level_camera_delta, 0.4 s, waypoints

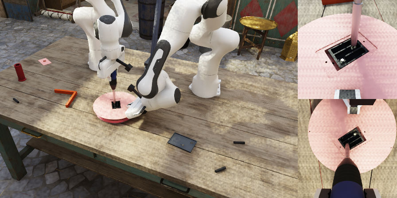R -167 645 1069, 1 100 -1, -39 -1 -92, 37. L -84 790 1017, -80 49 35, 40 0 91, 0. Camera 1603, 1 59 81, 100 -2 0

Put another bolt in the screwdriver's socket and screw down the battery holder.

R500502500500501499491 L501504501501500500500
